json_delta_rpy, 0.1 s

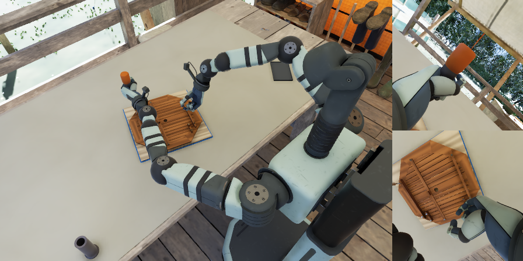R 571 78 140, 11 91 -40, 0 -40 -92, 6, tips 15 26 91, 15 53 92, 5 37 62, -8 34 55. L 804 154 198, 69 -72 6, -72 -69 -1, 0, tips 30 -53 86, 17 -31 58, 5 -30 57, -8 -28 51. Base. Camera -74 531 994, 48 -39 -79, -66 -75 -4

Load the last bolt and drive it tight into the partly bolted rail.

{"left": {"position": {"x": 0.1, "y": 1.1, "z": -1.2}, "grip": 0.01}}
